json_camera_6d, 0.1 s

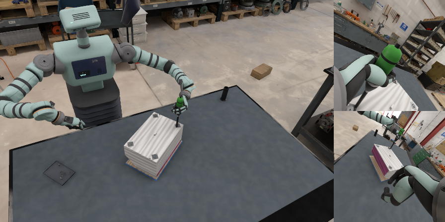R -438 88 1118, -5 57 82, 100 -2 8, 5, tips 15 27 91, 15 51 92, 6 37 62. L 36 -2 1217, -81 51 -29, -58 -62 52, 0, tips 12 -35 103, 17 -39 103, 4 -37 101. Base. Camera 1151, 5 -72 -69
{"right": {"position": [-0.438, 0.088, 1.118], "rotation": [-0.058, -0.820, 0.569, 0.997, -0.017, 0.078], "gripper": 0.005, "thumb": [0.015, 0.027, 0.091], "index": [0.015, 0.051, 0.092], "middle": [0.006, 0.037, 0.062]}, "left": {"position": [0.036, -0.002, 1.217], "rotation": [-0.086, -0.593, -0.801, -0.579, -0.624, 0.525], "gripper": 0.000, "thumb": [0.012, -0.035, 0.103], "index": [0.017, -0.039, 0.103], "middle": [0.004, -0.037, 0.101]}, "base": [0.000, 0.000, 0.000]}

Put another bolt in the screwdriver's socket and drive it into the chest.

{"right": {"position": [-0.438, 0.088, 1.118], "rotation": [-0.058, -0.821, 0.568, 0.997, -0.018, 0.077], "gripper": 0.004, "thumb": [0.015, 0.027, 0.091], "index": [0.015, 0.051, 0.092], "middle": [0.006, 0.037, 0.062]}, "left": {"position": [0.036, 0.000, 1.218], "rotation": [-0.083, -0.594, -0.800, -0.578, -0.626, 0.524], "gripper": 0.000, "thumb": [0.020, -0.054, 0.094], "index": [0.015, -0.020, 0.092], "middle": [0.004, -0.036, 0.101]}, "base": [0.000, 0.000, 0.000]}
